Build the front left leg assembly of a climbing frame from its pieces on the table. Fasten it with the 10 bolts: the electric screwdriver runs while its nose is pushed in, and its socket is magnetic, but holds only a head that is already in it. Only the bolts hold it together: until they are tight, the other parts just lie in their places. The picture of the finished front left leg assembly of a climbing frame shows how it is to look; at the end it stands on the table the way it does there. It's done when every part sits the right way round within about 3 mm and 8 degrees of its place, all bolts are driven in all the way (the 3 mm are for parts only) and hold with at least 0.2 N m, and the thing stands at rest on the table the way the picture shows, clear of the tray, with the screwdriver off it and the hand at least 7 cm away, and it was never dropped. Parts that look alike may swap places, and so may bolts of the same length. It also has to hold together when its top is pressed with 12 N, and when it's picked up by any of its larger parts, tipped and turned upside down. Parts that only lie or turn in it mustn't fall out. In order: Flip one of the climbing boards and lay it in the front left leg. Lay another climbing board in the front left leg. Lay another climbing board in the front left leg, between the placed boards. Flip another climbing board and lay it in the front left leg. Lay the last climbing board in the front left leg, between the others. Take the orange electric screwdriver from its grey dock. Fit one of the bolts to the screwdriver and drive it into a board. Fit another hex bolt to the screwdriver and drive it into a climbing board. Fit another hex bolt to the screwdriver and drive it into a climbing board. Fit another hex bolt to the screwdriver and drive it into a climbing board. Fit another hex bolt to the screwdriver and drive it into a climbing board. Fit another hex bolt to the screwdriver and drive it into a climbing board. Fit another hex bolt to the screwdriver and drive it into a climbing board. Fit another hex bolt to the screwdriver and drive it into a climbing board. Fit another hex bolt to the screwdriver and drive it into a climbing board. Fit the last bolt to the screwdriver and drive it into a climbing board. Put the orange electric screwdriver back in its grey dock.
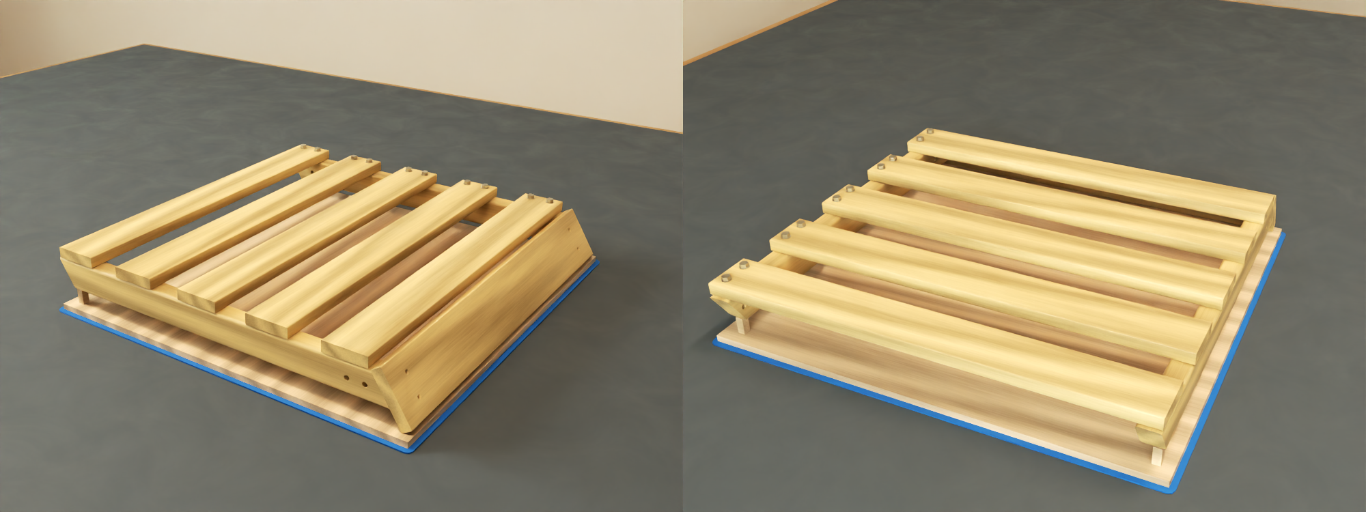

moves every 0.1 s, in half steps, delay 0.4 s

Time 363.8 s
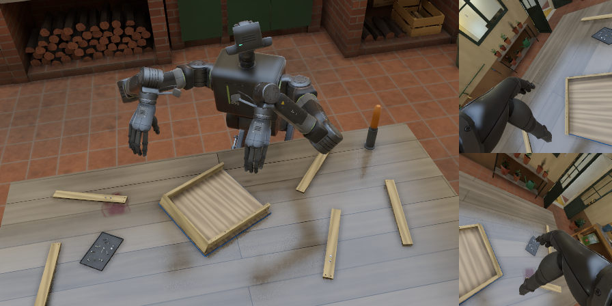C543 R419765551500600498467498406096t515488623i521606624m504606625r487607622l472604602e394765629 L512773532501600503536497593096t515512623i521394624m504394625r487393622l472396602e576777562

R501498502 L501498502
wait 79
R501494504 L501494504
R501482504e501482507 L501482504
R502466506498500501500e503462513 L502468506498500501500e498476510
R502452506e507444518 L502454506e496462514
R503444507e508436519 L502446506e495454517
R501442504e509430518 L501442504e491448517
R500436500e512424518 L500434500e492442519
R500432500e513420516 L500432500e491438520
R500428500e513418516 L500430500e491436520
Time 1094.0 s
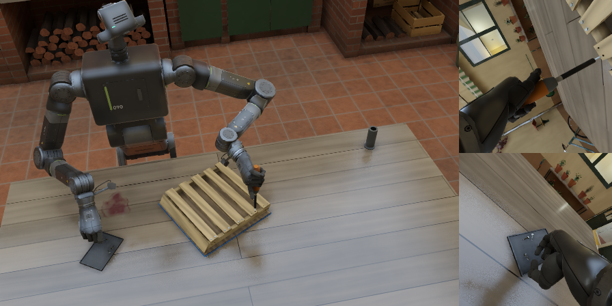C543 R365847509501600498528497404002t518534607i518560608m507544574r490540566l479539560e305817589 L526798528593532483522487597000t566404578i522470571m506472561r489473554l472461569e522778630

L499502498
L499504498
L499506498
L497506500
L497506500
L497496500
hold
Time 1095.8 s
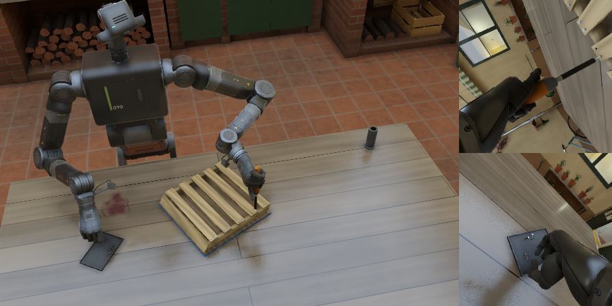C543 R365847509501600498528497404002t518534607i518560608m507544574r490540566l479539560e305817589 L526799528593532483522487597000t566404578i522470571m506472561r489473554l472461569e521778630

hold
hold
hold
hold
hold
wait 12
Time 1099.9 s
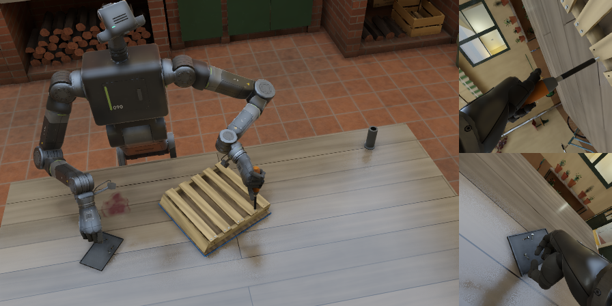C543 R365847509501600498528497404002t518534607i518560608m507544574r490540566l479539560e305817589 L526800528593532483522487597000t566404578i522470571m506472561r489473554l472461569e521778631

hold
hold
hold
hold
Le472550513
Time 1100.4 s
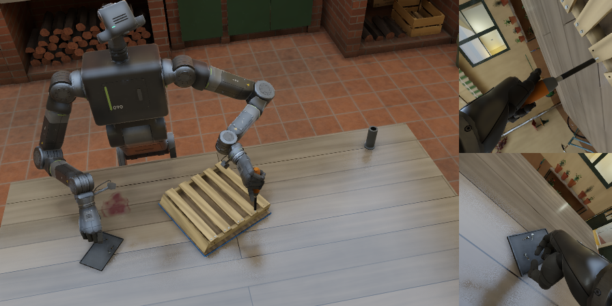C543 R365847509501600498528497404002t518534607i518560608m507544574r490540566l479539560e305817589 L526801528593532483522487597000t566404578i522470571m506472561r489473554l472461569e521779631

L497496500
L497498503
hold
hold
hold
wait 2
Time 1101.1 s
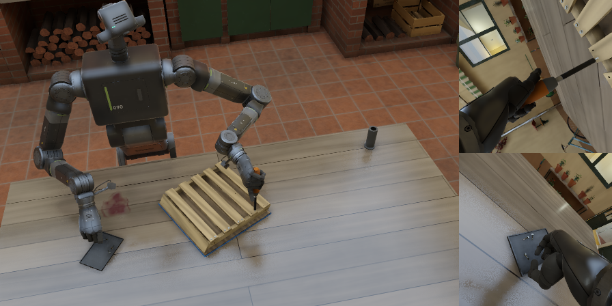C543 R365847509501600498528497404002t518534607i518560608m507544574r490540566l479539560e305817589 L526801528593532483522487597000t566404578i522470571m506472561r489473554l472461569e517786632

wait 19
L497498500
L496500498
L496502498
L496504498
L497502497
L499500493
L498500494
L496500501
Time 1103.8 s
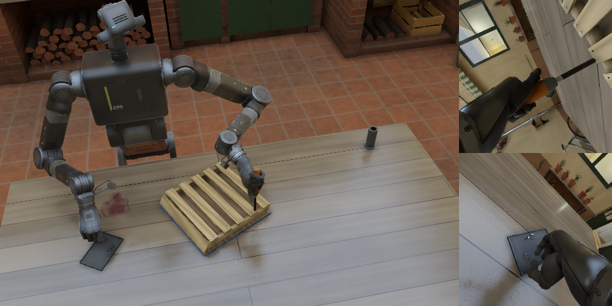C543 R365847509501600498528497404002t518534607i518560608m507544574r490540566l479539560e305817589 L526801528593532483522487597000t566404578i522470571m506472561r489473554l472461569e517786632

L493500508
L493498511
L497498505
L502498499
L505498493
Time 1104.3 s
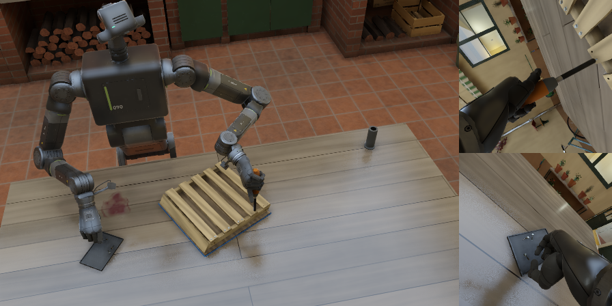C543 R365847509501600498528497404002t518534607i518560608m507544574r490540566l479539560e305817589 L526802528593532483522487597000t566404578i522470571m506472561r489473554l472461569e517786632

L507498489
hold
L496498498
L488496502
L484496503
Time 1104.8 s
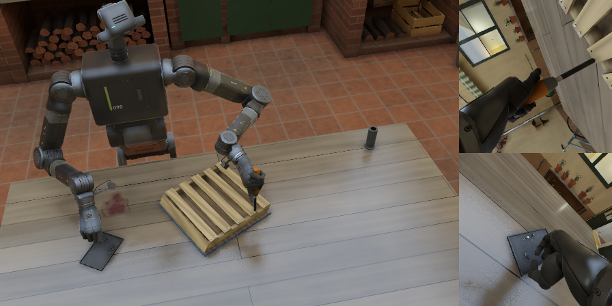C543 R365847509501600498528497404002t518534607i518560608m507544574r490540566l479539560e305817589 L526802528593532483522487597000t566404578i522470572m506472561r489473554l472461569e517786633

L491498502
L501500502
L507500502
L510498502
L507498499
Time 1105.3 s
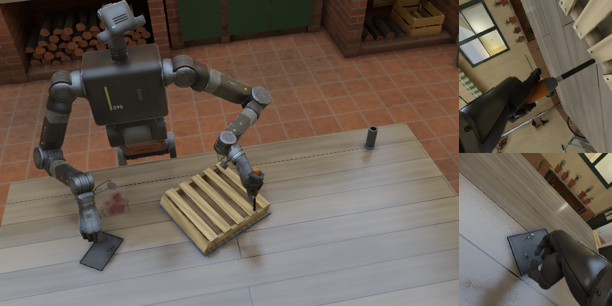C543 R365847509501600498528497404002t518534607i518560608m507544574r490540566l479539560e305817589 L525802528593531483522487597000t566404578i522470572m506472561r489473554l472461569e517787632

L498498494
L491498492
L488498492
L491498495
L497498503
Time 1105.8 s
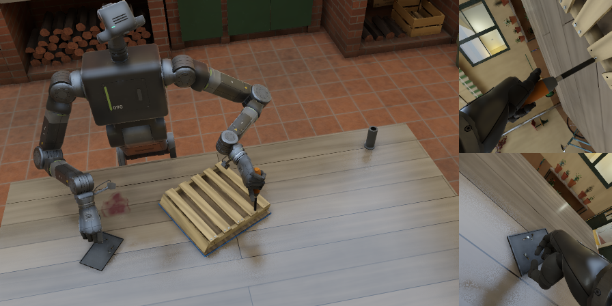C543 R365847509501600498528497404002t518534607i518560608m507544574r490540566l479539560e305817589 L527802528593532483522487597000t566404578i522470571m506472561r489473554l472461569e517785633

L501498507
L505498509
hold
L500498497
L497498493
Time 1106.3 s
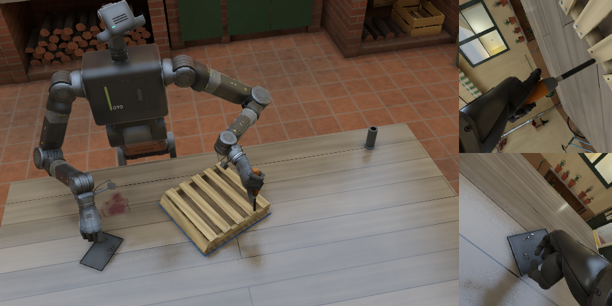C543 R365847509501600498528497404002t518534607i518560608m507544574r490540566l479539560e305817589 L525802528593532483522487597000t566404578i522470572m506472561r489473554l472461569e516787632

L497498490
hold
L497498500
L497498503
hold
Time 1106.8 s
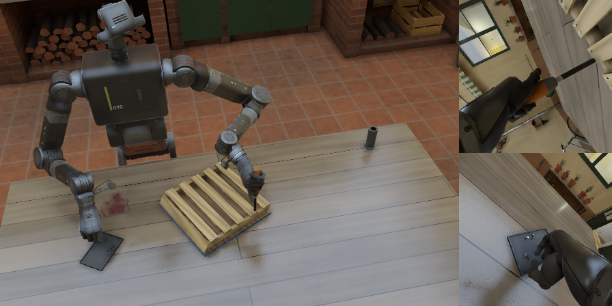C543 R365847509501600498528497404002t518534607i518560608m507544574r490540566l479539560e305817589 L526802528593532483522487597000t566404578i522470572m506472561r489473554l472461569e517786633

hold
L497498500
hold
hold
hold
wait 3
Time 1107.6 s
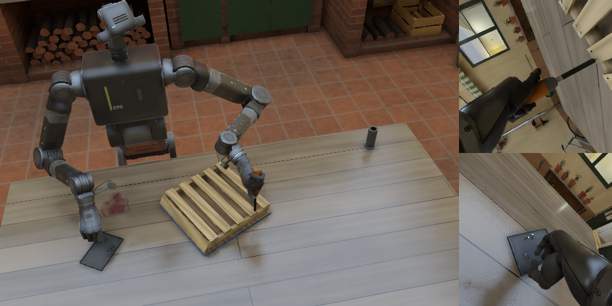C543 R365847509501600498528497404002t518534607i518560608m507544574r490540566l479539560e305817589 L526802528593532483522487597000t566404578i522470571m506472561r489473554l472461569e517786632

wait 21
L497500500
L499504498
L499508498
L500512500
hold
L500510500
L501510502
L503512500
hold
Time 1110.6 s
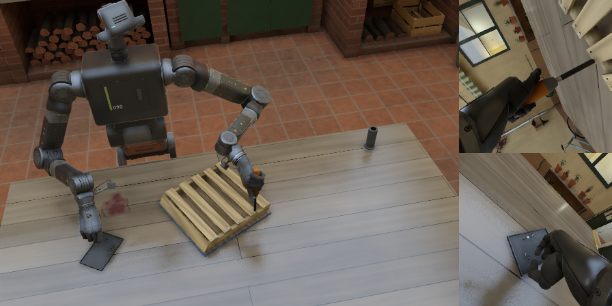C543 R365847509501600497528497404002t518534607i518560608m507544574r490540566l479539560e305817589 L526802528593532483522487597000t566404578i522470571m506472561r489473554l472461569e516787633

hold
L500510500
hold
L500510500
hold
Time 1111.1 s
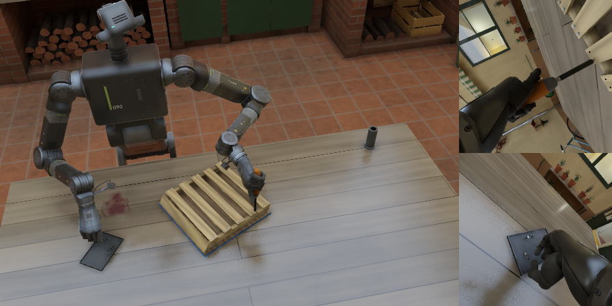C543 R365847509501600497528497404002t518534607i518560608m507544574r490540566l479539560e305817589 L526803528593533483522488597000t565404578i522470571m506472561r489473554l472461569e517786633

hold
L500510500
hold
hold
L500510500
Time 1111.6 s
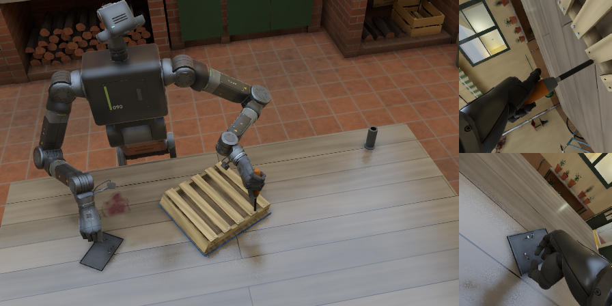C543 R365847509501600497528497404002t518534607i518560608m507544574r490540566l479539560e305817589 L526803528593533483522488597000t565404578i522470571m506472561r489473554l472461569e517786633

hold
L500512500
hold
L500510500
hold
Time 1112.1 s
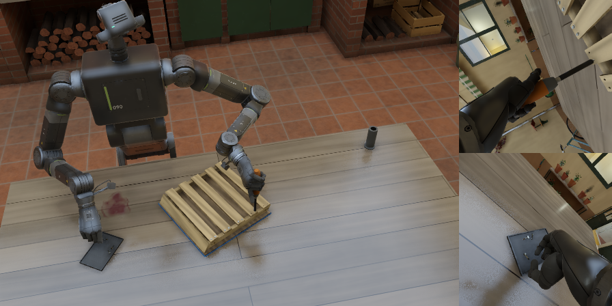C543 R365847509501600497528497404002t518534607i518560608m507544574r490540566l479539560e305817589 L526803528593533483522488597000t565404578i522470571m506472561r489473554l472461569e516787633

hold
L499510498
hold
L500510500
hold
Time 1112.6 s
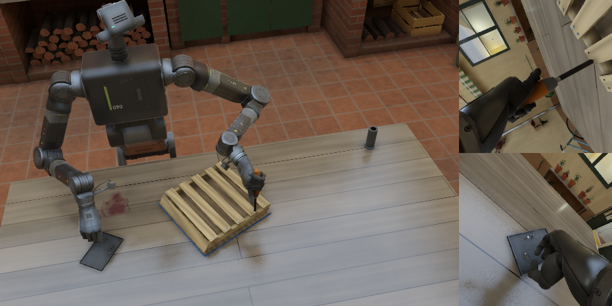C543 R365847509501600497528497404002t518534607i518560608m507544574r490540566l479539560e305817589 L526804528593533483522488597000t565404578i522470571m506472561r489473554l472461569e516787633

hold
L502510499
hold
L500510500
hold
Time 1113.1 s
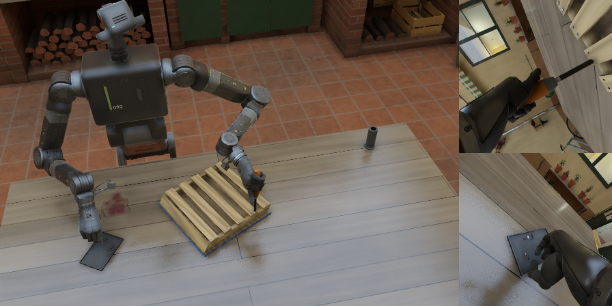C543 R365847509501600497528497404002t518534607i518560608m507544574r490540566l479539560e305817589 L526804528593533483522488597000t565404578i522470571m506472561r489473554l472461569e516787633

L500510500
hold
hold
L500512500
hold
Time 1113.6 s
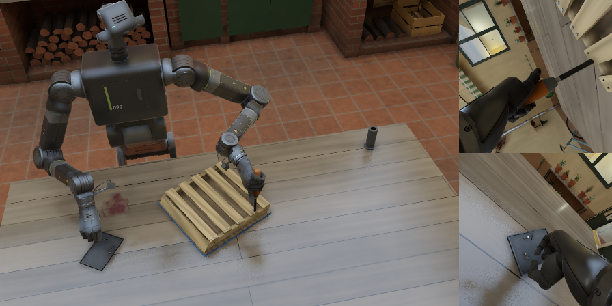C543 R365847509501600497528497404002t518534607i518560608m507544574r490540566l479539560e305817589 L526804528593533483522488597000t565404578i522470571m506472561r489473554l472461569e516787633

hold
hold
hold
hold
hold
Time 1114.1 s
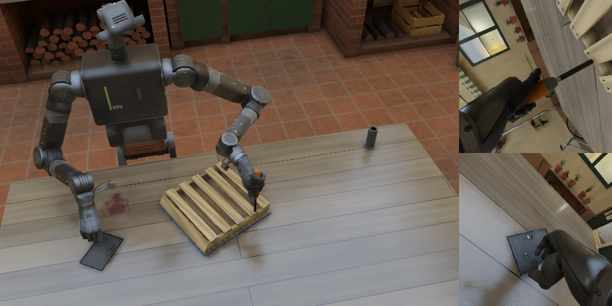C543 R365846509501600497528497404002t518534607i518560608m507544574r490540566l479539560e305817589 L526804528593533483522488597000t565404578i522470571m506472561r489473554l472461569e516787634

hold
hold
hold
L499510498
hold
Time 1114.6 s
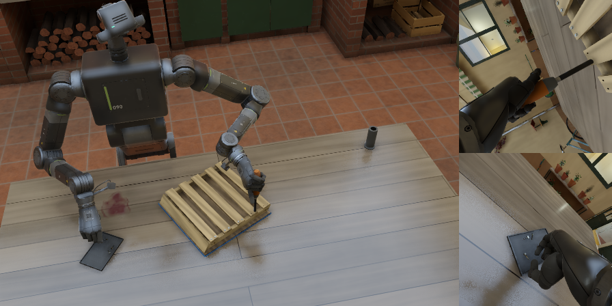C543 R365847509501600497528497404002t518534607i518560608m507544574r490540566l479539560e305817589 L526804528593533483522488597000t565404578i522470571m506472561r489473554l472461569e516787634

L500512500
hold
hold
Ll500500498
hold
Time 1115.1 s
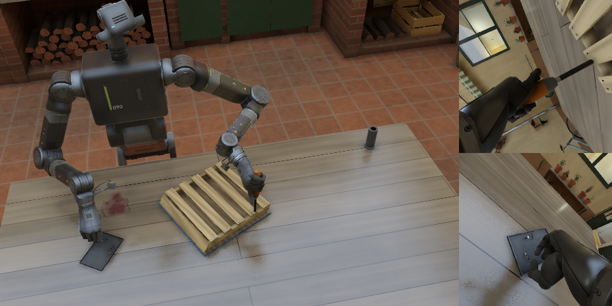C543 R365846509501600497528497404002t518534607i518560608m507544574r490540566l479539560e305817589 L526804528593533483522488597000t565404578i522470571m506472561r489473554l472461569e516787633

hold
hold
hold
hold
hold
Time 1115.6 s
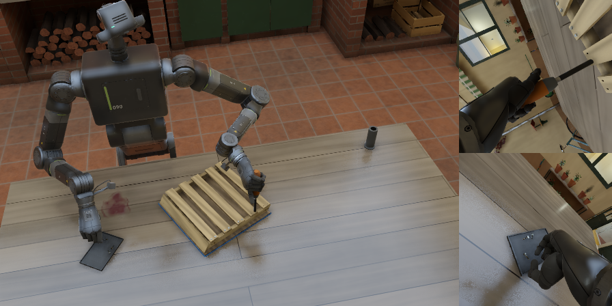C543 R365847509501600497528497404002t518534607i518560608m507544574r490540566l479539560e305817589 L526805528593533483522488597000t565404578i522470571m506472561r489473554l472461569e516787634

hold
hold
hold
hold
hold
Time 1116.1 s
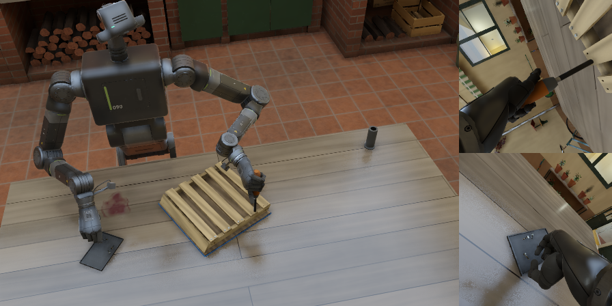C543 R365847509501600497528497404002t518534607i518560608m507544574r490540566l479539560e305817589 L526805528593533483522488597000t565404578i522470571m506472561r489473554l472461569e516787634

hold
hold
hold
hold
hold
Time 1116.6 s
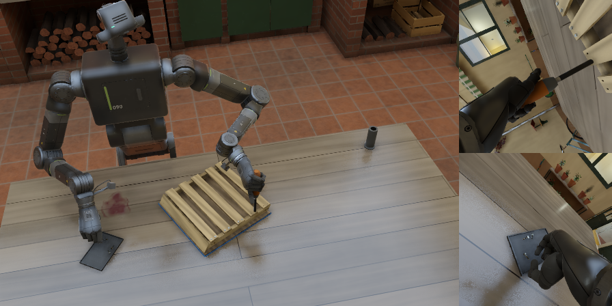C543 R365846509501600497528497404002t518534607i518560608m507544574r490540566l479539560e305817589 L526805528593533483522488597000t565404578i522470571m506472561r489473554l472461569e516787634

hold
hold
hold
hold
hold
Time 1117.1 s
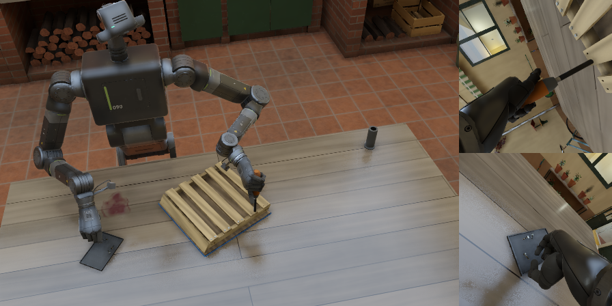C543 R365846509501600497528497404002t518534607i518560608m507544574r490540566l479539560e305817589 L526805528593533483522488597000t565404578i522470571m506472561r489473554l472461569e516787634

hold
hold
hold
hold
hold
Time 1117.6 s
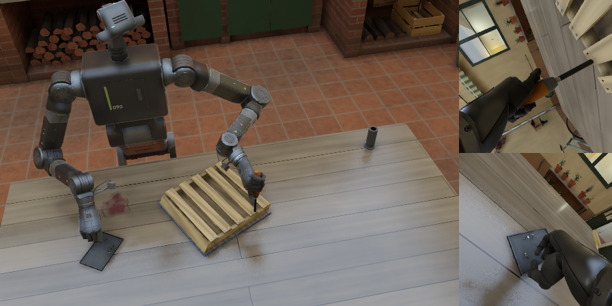C543 R365846509501600497528497404002t518534607i518560608m507544574r490540566l479539560e305817589 L526805528593533483522488597000t565404578i522470571m506472561r489473554l472461569e516787634

hold
hold
hold
hold
hold
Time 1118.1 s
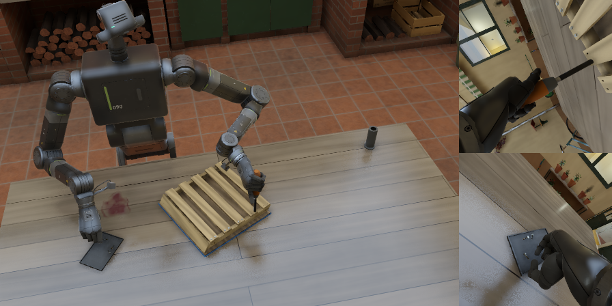C543 R365846509501600497528497404002t518534607i518560608m507544574r490540566l479539560e305817589 L526805528593533483522488597000t565404578i522470571m506472561r489473554l472461569e516787634

hold
hold
hold
hold
hold
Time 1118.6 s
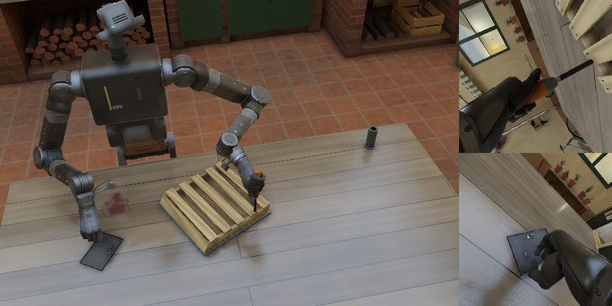C543 R365846509501600497528497404002t518534607i518560608m507544574r490540566l479539560e305817589 L526805528593533483522488597000t565404578i522470571m506472561r489473554l472461569e516787634

hold
hold
hold
hold
hold
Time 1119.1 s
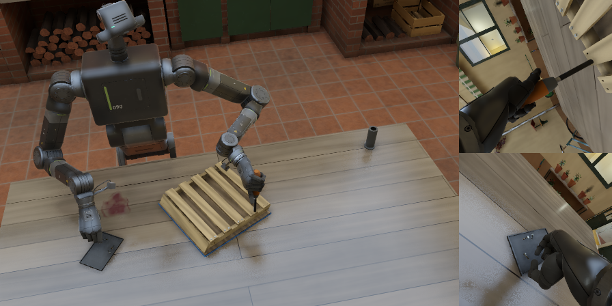C543 R365846509501600497528497404002t518534607i518560608m507544574r490540566l479539560e305817589 L526805528593533483522488597000t565404578i522470571m506472561r489473554l472461569e516787634

hold
hold
hold
hold
hold
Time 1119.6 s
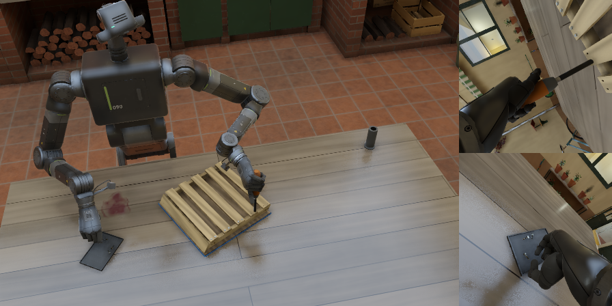C543 R365846509501600497528497404002t518534607i518560608m507544574r490540566l479539560e305817589 L526805528593533483522488597000t565404578i522470571m506472561r489473554l472461569e516787634

hold
hold
hold
hold
hold
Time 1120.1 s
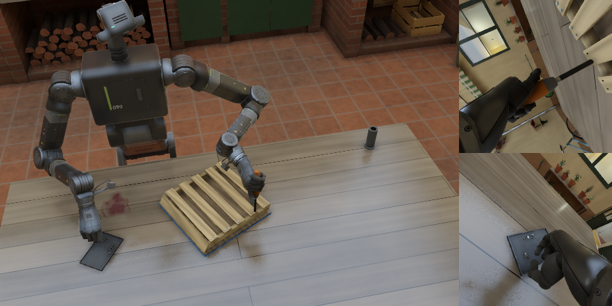C543 R365846509501600497528497404002t518534607i518560608m507544574r490540566l479539560e305817589 L526805528593533483522488597000t565404578i522470571m506472561r489473554l472461569e516787634

hold
hold
hold
hold
hold
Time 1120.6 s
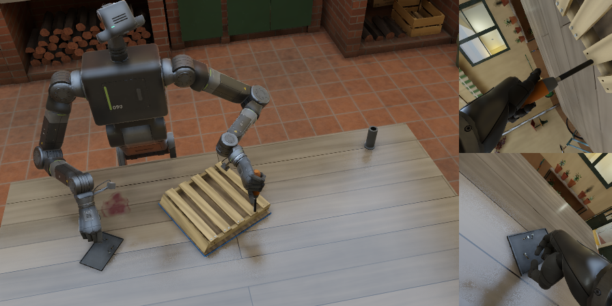C543 R365846509501600497528497404002t518534607i518560608m507544574r490540566l479539560e305817589 L526805528593533483522488597000t565404578i522470571m506472561r489473554l472461569e516787634

hold
hold
hold
hold
hold
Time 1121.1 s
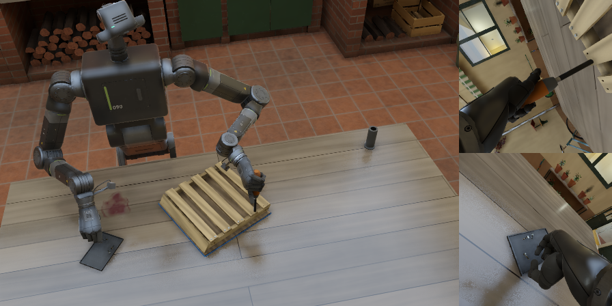C543 R365846509501600497528497404002t518534607i518560608m507544574r490540566l479539560e305817589 L526805528593533483522488597000t565404578i522470571m506472561r489473554l472461569e516787634

hold
hold
hold
hold
hold
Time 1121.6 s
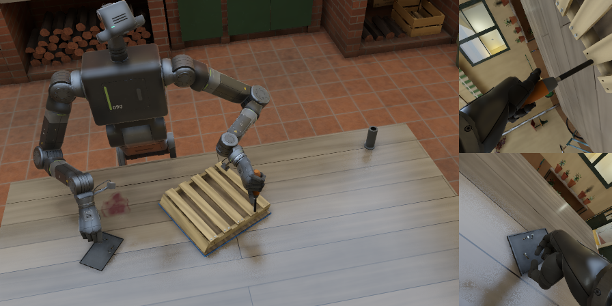C543 R365846509501600497528497404002t518534607i518560608m507544574r490540566l479539560e305817589 L526805528593533483522488597000t565404578i522470571m506472561r489473554l472461569e516787634

hold
hold
hold
hold
hold
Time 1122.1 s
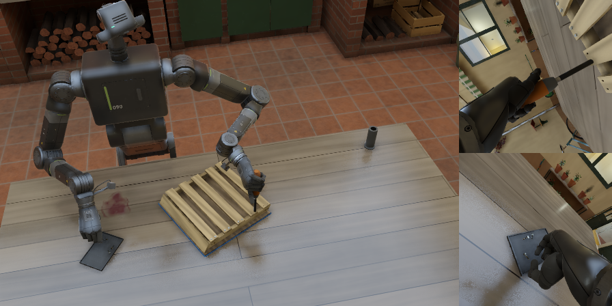C543 R365846509501600497528497404002t518534607i518560608m507544574r490540566l479539560e305817589 L526805528593533483522488597000t565404578i522470571m506472561r489473554l472461569e516787634

hold
hold
hold
hold
hold
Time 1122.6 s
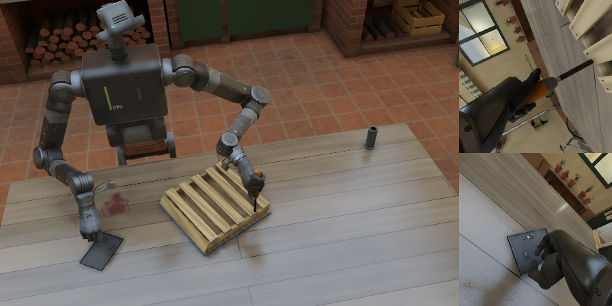C543 R365846509501600497528497404002t518534607i518560608m507544574r490540566l479539560e305817589 L526805528593533483522488597000t565404578i522470571m506472561r489473554l472461569e516787634

hold
hold
hold
hold
hold
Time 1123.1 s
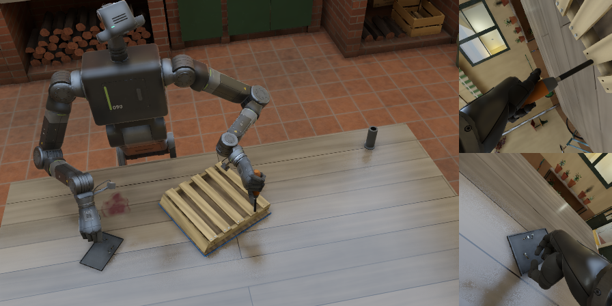C543 R365846509501600497528497404002t518534607i518560608m507544574r490540566l479539560e305817589 L526805528593533483522488597000t565404578i522470571m506472561r489473554l472461569e516787634

hold
hold
hold
hold
hold
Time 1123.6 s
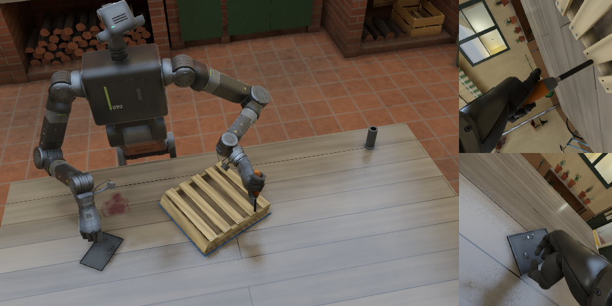C543 R365846509501600497528497404002t518534607i518560608m507544574r490540566l479539560e305817589 L526805528593533483522488597000t565404578i522470571m506472561r489473554l472461569e516787634

hold
hold
hold
hold
hold
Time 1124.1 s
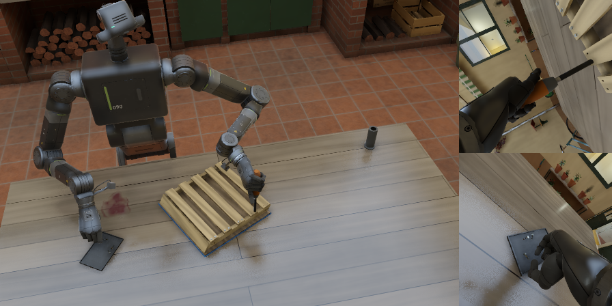C543 R365846509501600497528497404002t518534607i518560608m507544574r490540566l479539560e305817589 L526805528593533483522488597000t565404578i522470571m506472561r489473554l472461569e516787634

hold
hold
hold
hold
hold
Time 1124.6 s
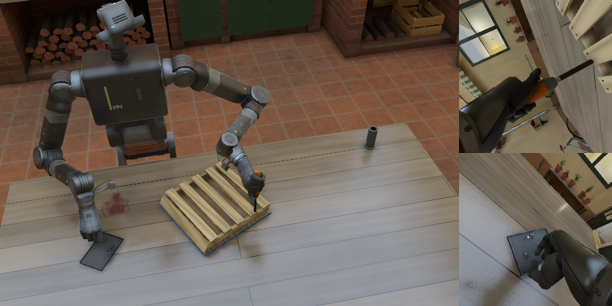C543 R365846509501600497528497404002t518534607i518560608m507544574r490540566l479539560e305817589 L526805528593533483522488597000t565404578i522470571m506472561r489473554l472461569e516787634

hold
hold
hold
hold
hold
